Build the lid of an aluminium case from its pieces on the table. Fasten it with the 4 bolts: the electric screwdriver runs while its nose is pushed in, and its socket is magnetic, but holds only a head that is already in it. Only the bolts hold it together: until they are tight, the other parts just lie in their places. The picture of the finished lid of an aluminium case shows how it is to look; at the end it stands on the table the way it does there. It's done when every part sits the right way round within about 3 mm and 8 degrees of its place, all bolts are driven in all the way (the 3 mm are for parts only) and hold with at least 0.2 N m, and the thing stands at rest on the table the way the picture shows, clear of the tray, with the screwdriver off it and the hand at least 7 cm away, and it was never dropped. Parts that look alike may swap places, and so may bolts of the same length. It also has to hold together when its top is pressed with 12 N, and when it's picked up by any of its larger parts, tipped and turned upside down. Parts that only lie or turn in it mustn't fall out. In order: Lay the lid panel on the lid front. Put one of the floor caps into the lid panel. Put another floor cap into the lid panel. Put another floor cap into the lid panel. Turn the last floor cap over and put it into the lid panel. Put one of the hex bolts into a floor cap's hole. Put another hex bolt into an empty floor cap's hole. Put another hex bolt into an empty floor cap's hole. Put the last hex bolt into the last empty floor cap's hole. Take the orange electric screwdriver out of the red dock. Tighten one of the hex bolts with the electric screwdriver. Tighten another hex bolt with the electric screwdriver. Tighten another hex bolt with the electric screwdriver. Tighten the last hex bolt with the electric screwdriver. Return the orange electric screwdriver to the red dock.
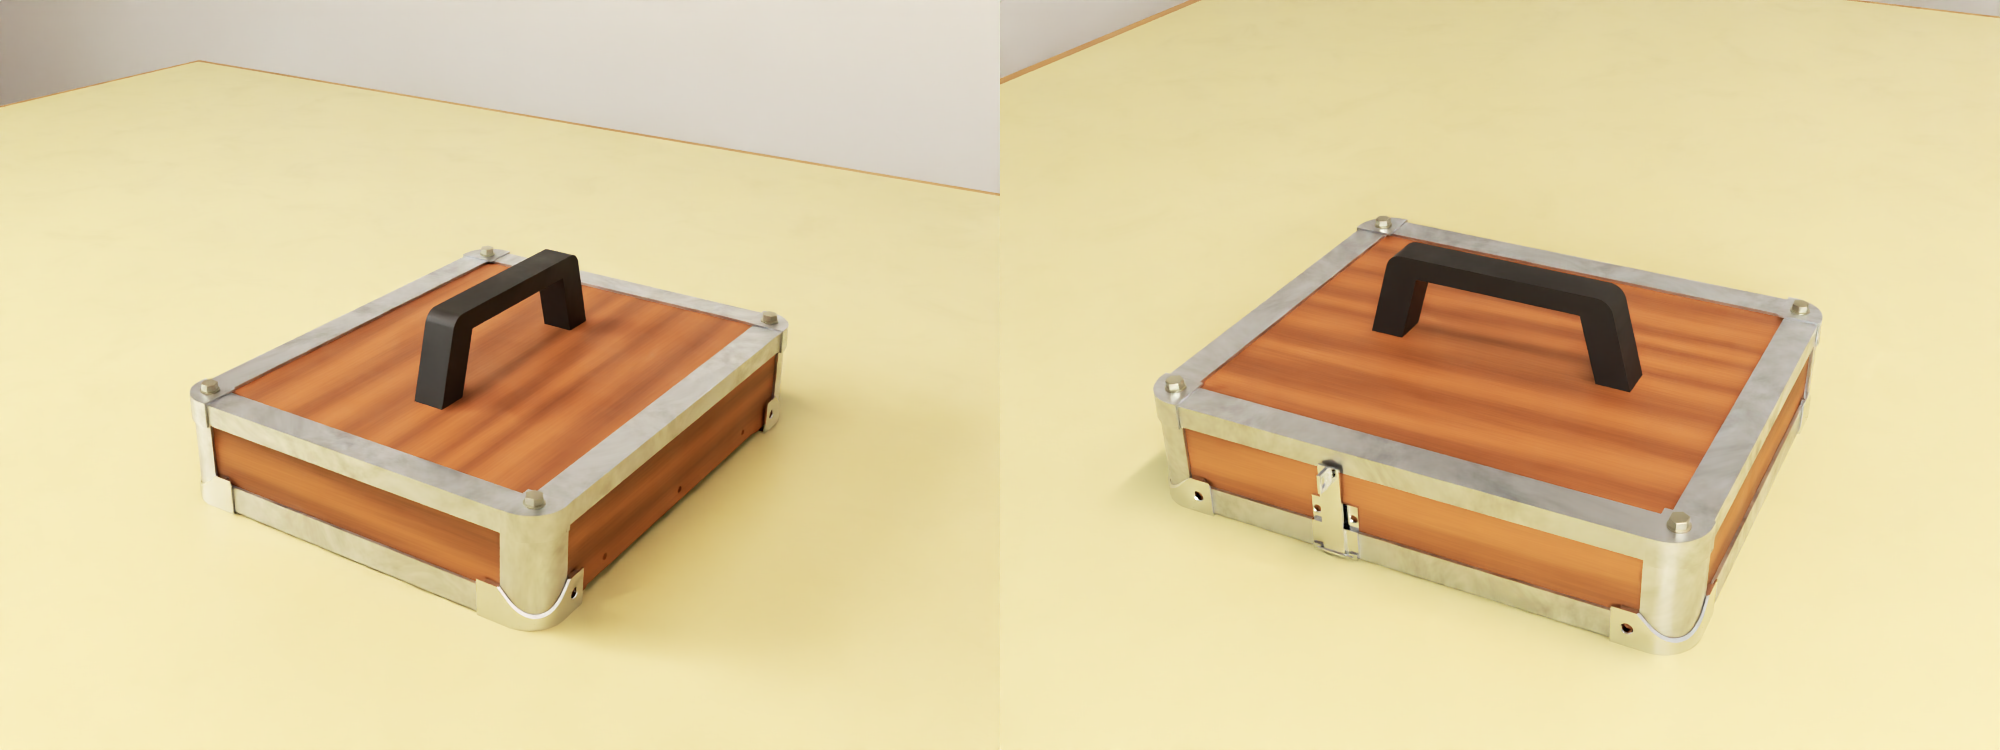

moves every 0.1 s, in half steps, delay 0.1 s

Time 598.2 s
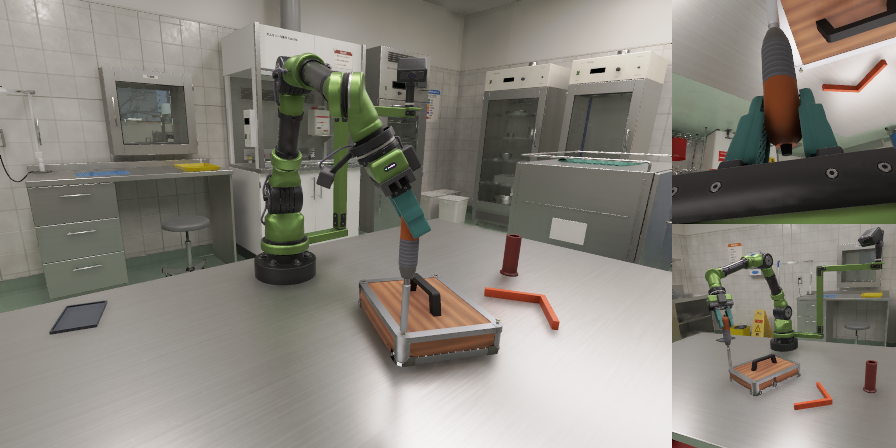C515 R533534386551586503495500600030e477469456

R519464503
R540454508
R565456514
R586466518500502500500
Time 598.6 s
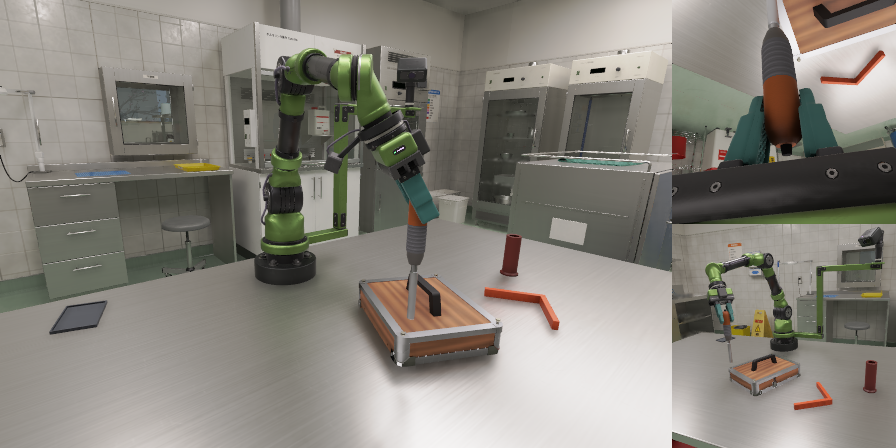C515 R539526387550586503495500600030e479469456

R597478520
R597490520498502498500
R595502521
R593514521500502498500
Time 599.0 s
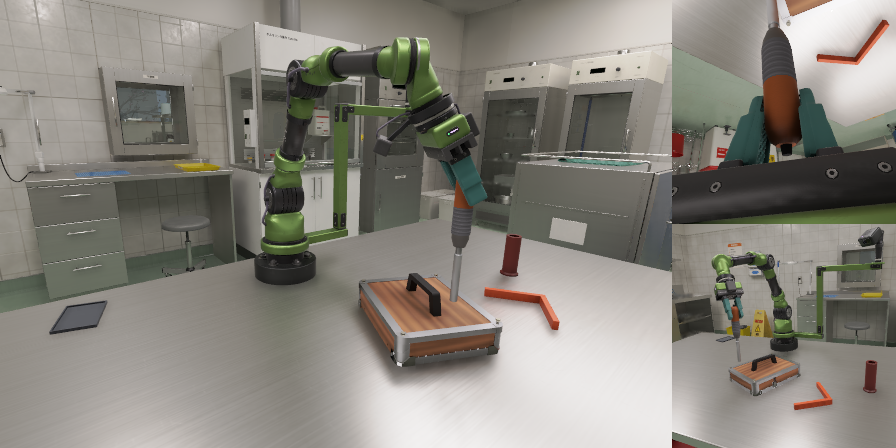C515 R560523392550586502496500600030e487472454

R580526517
R561536512500502500500
R536534506
R515526504
